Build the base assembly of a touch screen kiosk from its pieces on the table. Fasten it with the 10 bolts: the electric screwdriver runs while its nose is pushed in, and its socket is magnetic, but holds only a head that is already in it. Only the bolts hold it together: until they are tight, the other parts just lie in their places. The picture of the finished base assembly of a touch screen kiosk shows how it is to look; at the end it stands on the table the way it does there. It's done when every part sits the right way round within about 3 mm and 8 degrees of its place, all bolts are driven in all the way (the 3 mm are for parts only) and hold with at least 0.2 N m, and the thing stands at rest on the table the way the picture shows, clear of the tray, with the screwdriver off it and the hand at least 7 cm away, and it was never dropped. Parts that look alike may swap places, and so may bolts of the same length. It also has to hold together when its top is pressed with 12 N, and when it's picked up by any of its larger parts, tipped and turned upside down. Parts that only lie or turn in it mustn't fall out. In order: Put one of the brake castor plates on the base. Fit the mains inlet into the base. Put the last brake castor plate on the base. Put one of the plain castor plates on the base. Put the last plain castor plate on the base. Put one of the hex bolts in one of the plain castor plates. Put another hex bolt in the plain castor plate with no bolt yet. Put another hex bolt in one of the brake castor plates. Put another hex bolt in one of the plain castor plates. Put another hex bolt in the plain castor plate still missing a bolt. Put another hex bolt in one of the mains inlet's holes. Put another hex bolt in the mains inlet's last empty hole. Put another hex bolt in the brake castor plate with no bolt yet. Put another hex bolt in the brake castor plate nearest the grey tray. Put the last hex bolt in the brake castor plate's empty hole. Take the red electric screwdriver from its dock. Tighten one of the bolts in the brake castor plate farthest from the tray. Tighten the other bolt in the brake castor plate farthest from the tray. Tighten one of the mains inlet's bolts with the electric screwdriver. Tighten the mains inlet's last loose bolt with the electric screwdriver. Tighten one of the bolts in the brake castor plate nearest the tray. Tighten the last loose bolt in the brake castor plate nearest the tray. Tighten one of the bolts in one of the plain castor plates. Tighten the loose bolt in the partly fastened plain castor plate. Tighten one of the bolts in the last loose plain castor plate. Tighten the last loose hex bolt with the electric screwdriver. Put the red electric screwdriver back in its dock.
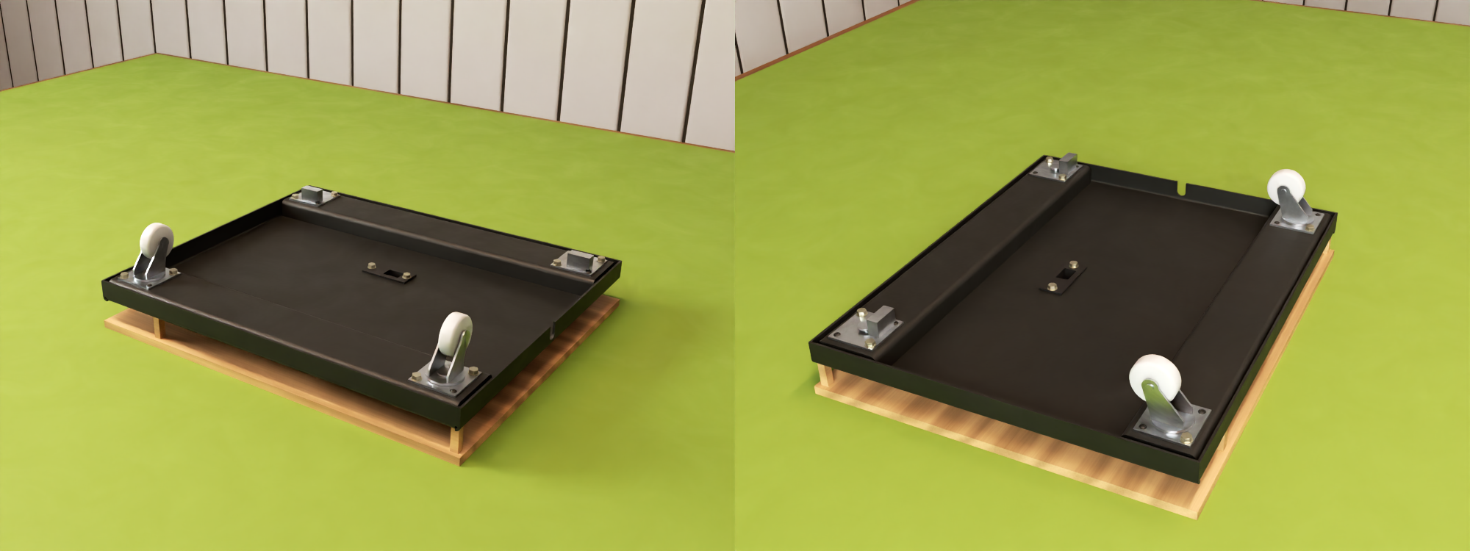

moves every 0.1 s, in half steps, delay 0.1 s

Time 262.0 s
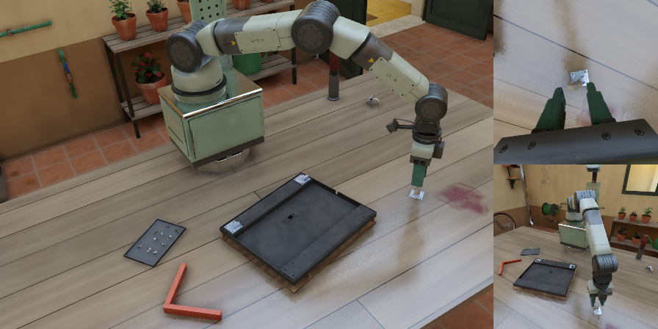C536 R598707500499600500545500589040e533605525

R500504500498500499497
hold
hold
hold
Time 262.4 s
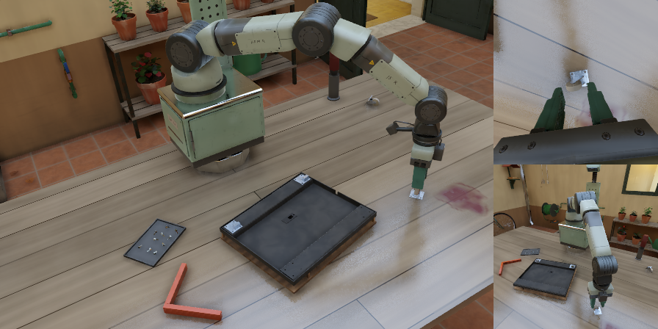C536 R598707500500600500545500589037e533605525

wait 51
R500504500
R498512499
R497520498501500498500
R497526498
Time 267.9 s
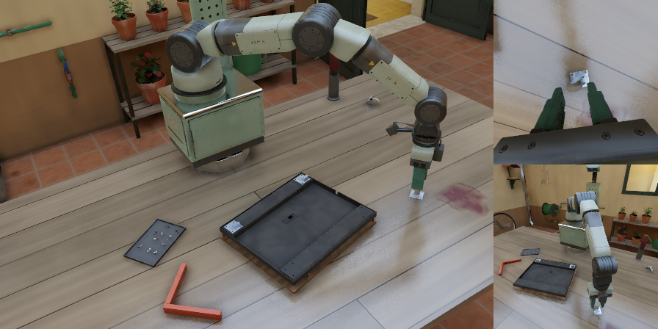C536 R598709500500600500545500589037e533607524

R497528498
R498524499
R500518500
hold
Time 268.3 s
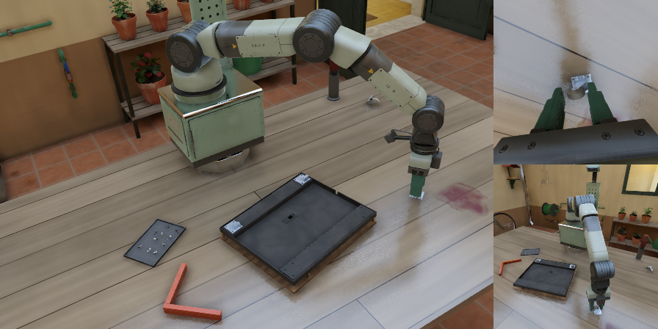C536 R597714499500600500545500589037e534610524

hold
hold
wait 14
R500500500500500500463
hold
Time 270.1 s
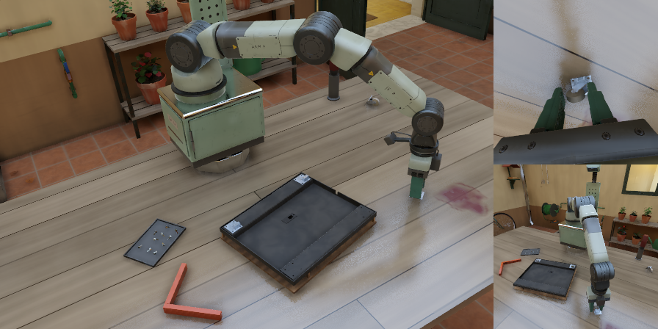C536 R597715499501600500545500589037e534610524

hold
hold
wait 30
R500496500
R498484499
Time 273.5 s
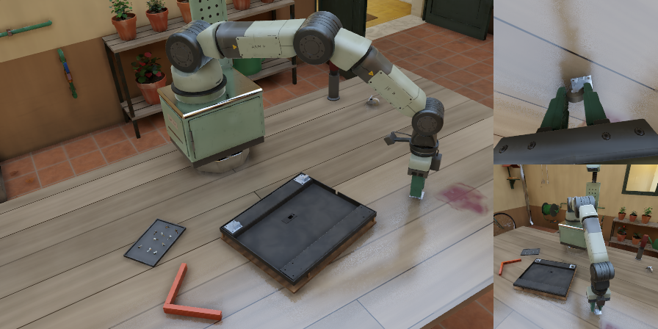C536 R597714499500600500545500589026e534610524

R492468494500510500500
R480456487500528500500
R466452479500544500500
R455460473500554500500
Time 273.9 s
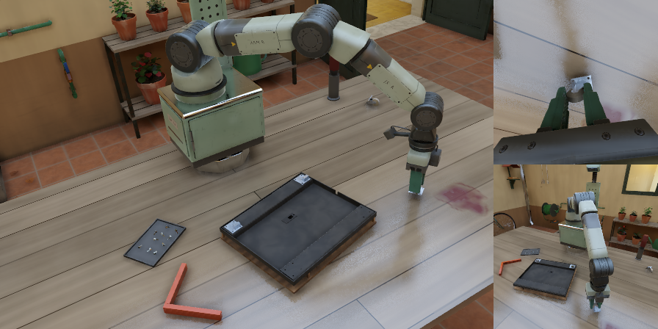C536 R595707498501600500556500583026e531601523

R452472470502558501500
R454482471502560501500
R454484474499560502500
R454484477499558502500
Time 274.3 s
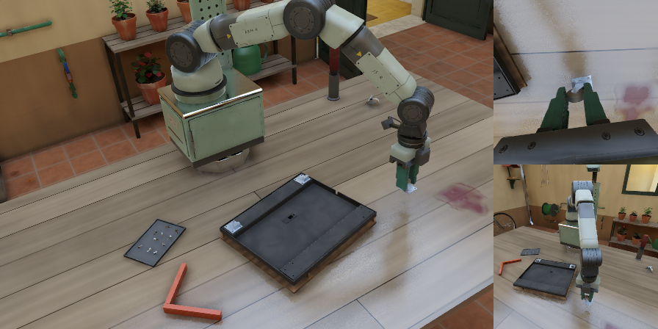C536 R585702492501600500585499552026e528592523

R452484477500560500500
R450486476500560500500
R450488479502560501500
R452490480502560501500
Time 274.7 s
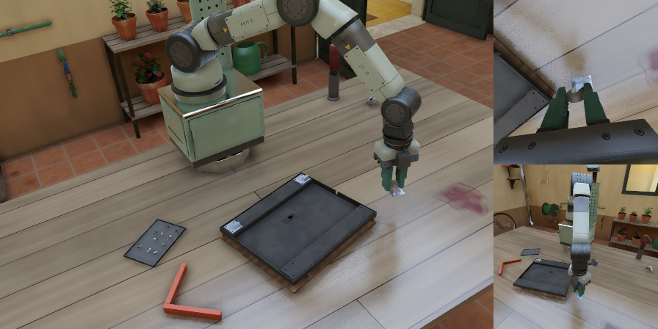C536 R574699487501600500599499511026e525585523

R453490479499558502500
R455494483499558502500
R455496483500560500500
R455500483500560500500
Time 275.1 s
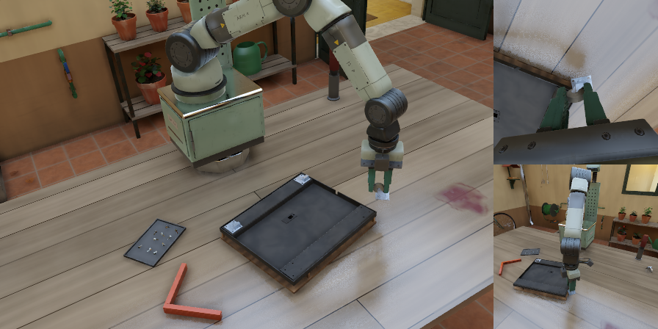C536 R565697483500600499595500467026e522581524

R455504483500558500500
R458510485500554500500
R465518486500546500500
R482524491500526500500
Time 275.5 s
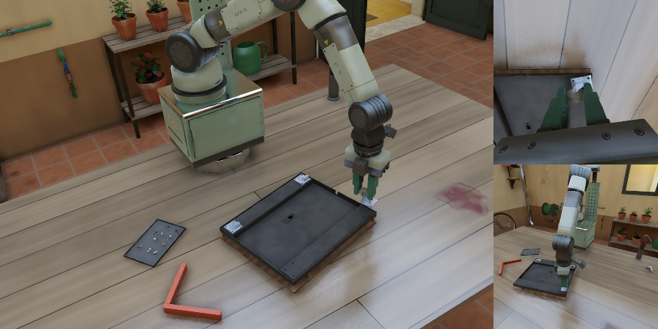C536 R555698480500600499573499432026e522580523

R492522497499510502500
hold
R500502500500500500500
hold
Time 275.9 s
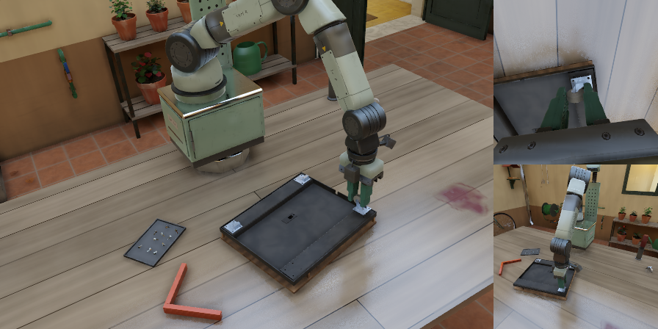C536 R554702479500600499567499426026e522582523

hold
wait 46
R501502498
R503508500501500498500
R503512500
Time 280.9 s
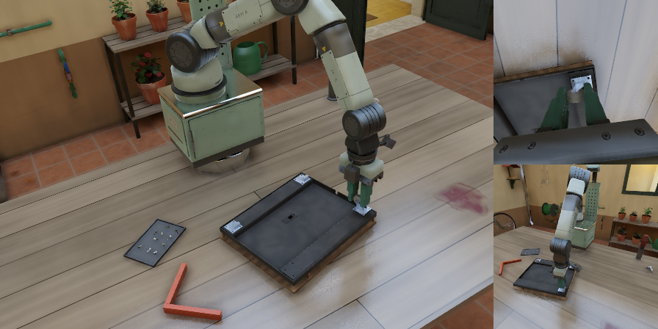C536 R554702479500600499568500426026e522582522

R503512500
R502508501
R500506500
R500506500
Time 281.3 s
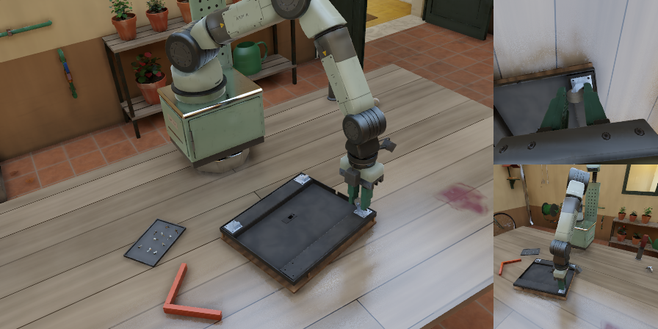C536 R554704479501600500568499426026e523583521

hold
hold
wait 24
R500504500500500500514
R500504500500500500508
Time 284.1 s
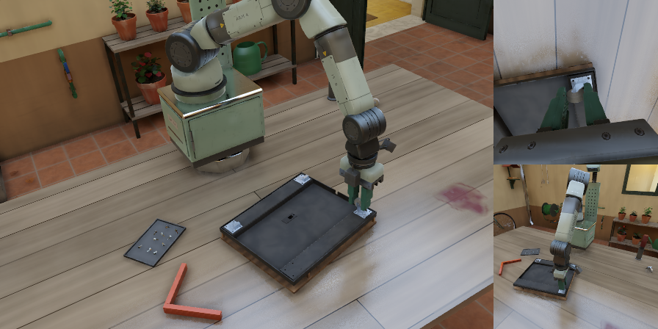C536 R554705479501600500568499426026e523584521

hold
hold
hold
hold
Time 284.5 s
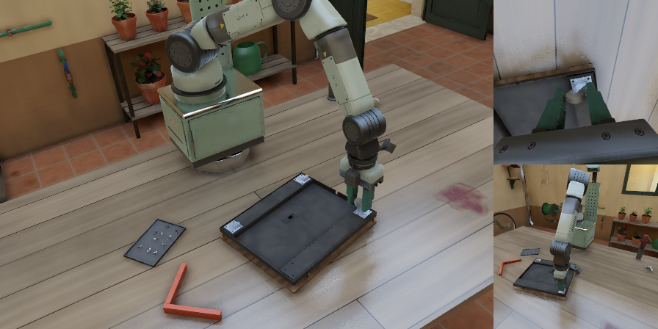C536 R554705479501600500568499426034e523584521

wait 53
R500492500
R500478500
R505464517498494499500
R514458544498484499503
R522466573498474499500
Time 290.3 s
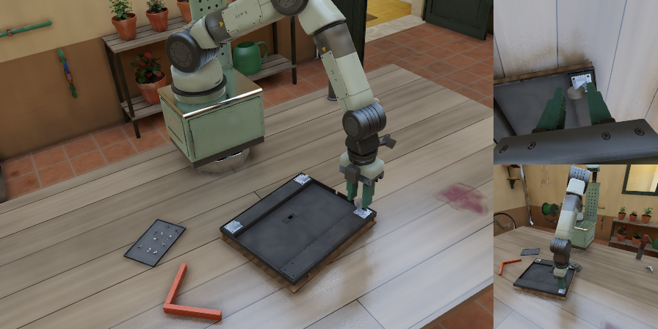C536 R555700481501600499570498428034e522578525

R527478592498466499496
R531488600498462499500
R532488599498462499500
R534490603498460499500
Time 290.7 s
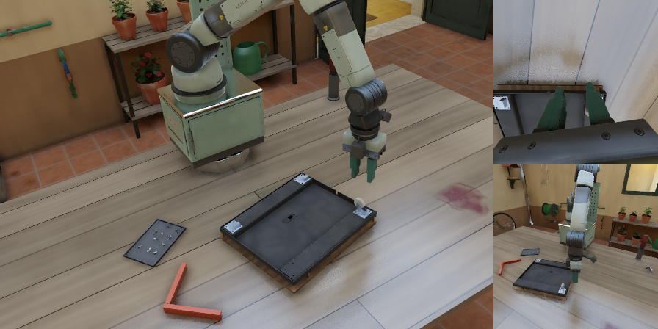C536 R561695500503600498585497448033e523572536

R533494607498458499500
R535498608497458498500
R533500604497460498500
R533502604496458499503
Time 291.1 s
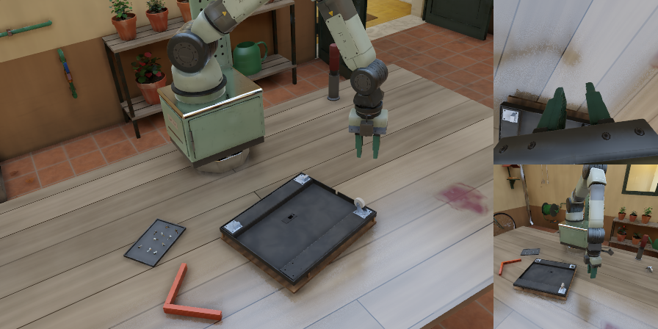C536 R569694522505600497597495476033e524569549

R533500604497458500500
R532498601497460500500
R533500604496460499494
R531506606496460499500
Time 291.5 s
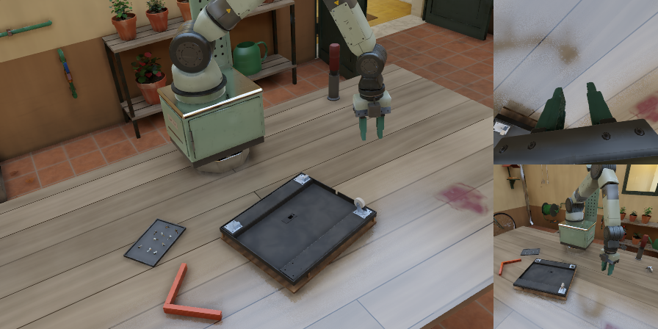C536 R576694545506600496600494506036e526570562

R528512603497462498493
R531512600498464499500
R536512604497462500500
R536512604496464499500
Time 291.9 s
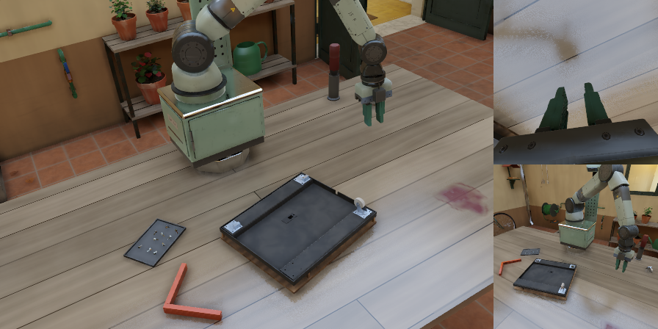C536 R583696567508600496594494534029e528574575

R533510607496466499500
R530510607496466499500
R530514605496468499503
R530514605497468500500
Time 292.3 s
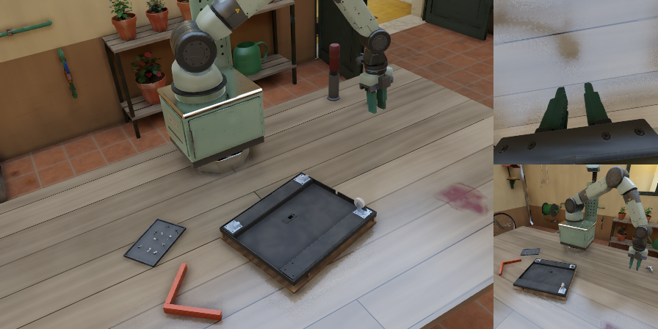C536 R590699589509599494582496557029e530581588

R527512605497470500496
R525514608496470499500
R517516605496472499500
R515522601497474500500
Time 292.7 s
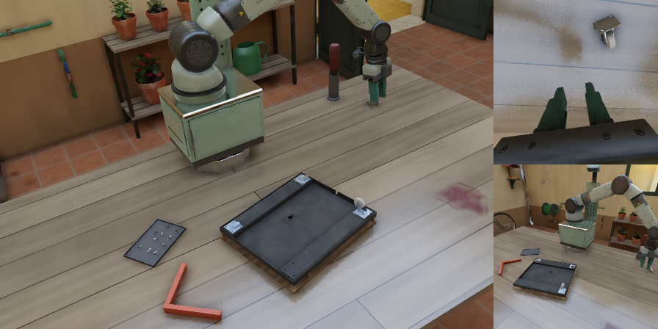C536 R595702612510599493568498574027e530591599

R516526594497476500500
R514532567497482500500
R508532532
R505524507
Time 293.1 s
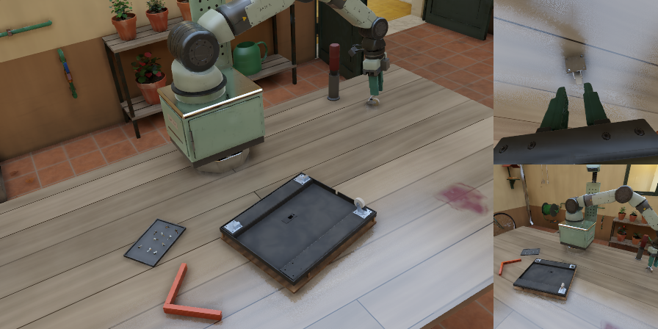C536 R599707628511599492556501583027e531603606

R502510501501500498500
hold
hold
R500500500
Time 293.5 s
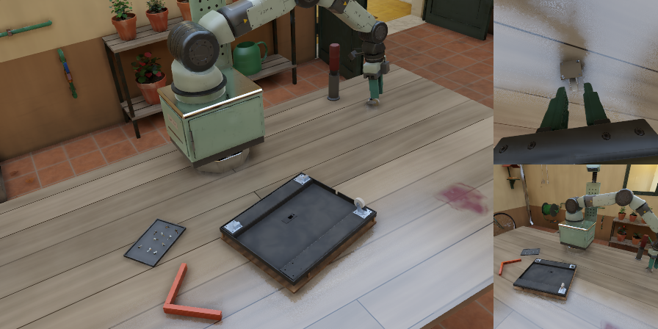C536 R599709629511599493556500583027e531604606

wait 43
R500508500
R501518498
R500528497500498500500
R500532497
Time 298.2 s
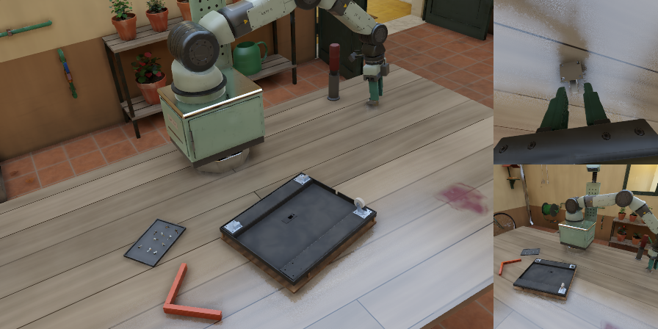C536 R599712628511599493556500583027e532605606

R500530497
R501524498
R503512500
hold
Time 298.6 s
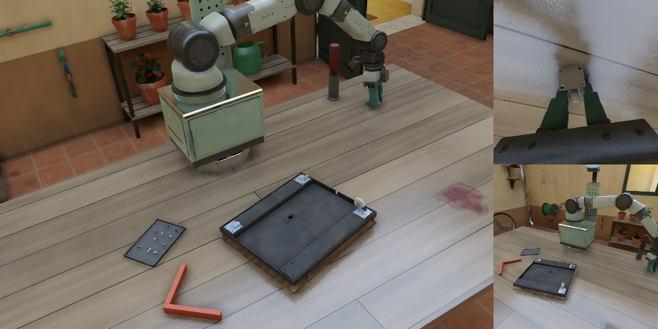C536 R599718628511599493555500584027e533610606

hold
hold
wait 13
R500500500502500501473
hold
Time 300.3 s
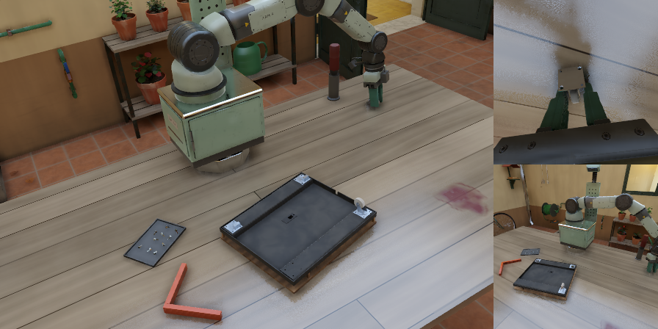C536 R599718628511599493555500584027e533610606

R498500499500500500500
hold
R500500500
hold
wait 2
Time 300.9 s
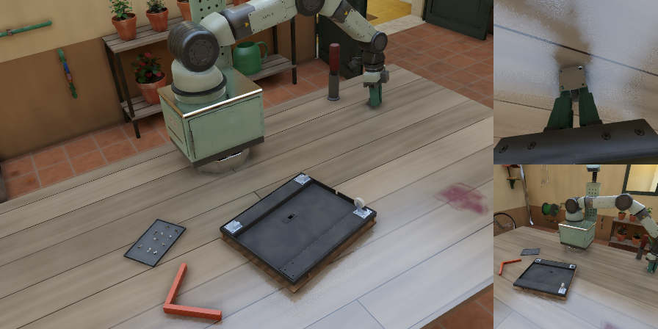C536 R599718628511599493555500584015e533610606

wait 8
R501496498
R501486498
R499474489
R491462463500502500500
R485458432500504500500
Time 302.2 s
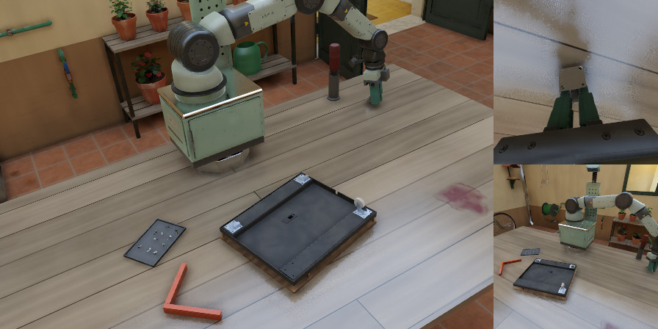C536 R599714626511599493555500584015e532604604

R479466413500506500500
R474476403499506502500
R466482400499506502500
R461484401499506502500
